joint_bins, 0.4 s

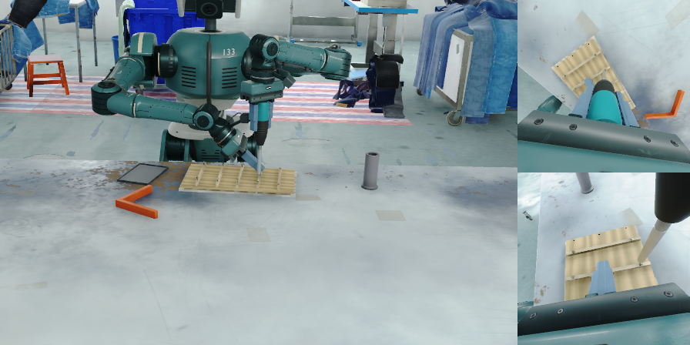R joints 81 14 -92 90 -91 39 -11, 454 155 48, 8 73 -68, 99 -10 0, 0. L joints 101 31 -83 82 -82 104 91, 512 151 192, 0 -1 -100, 62 -78 1, 38. Torso joints 250. Base. Camera 2244 73 705, -94 4 -35, 3 100 3

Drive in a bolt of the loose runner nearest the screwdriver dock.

128 128 128 128 128 128 128 0 128 126 128 129 128 128 130 64 128 128 128 128
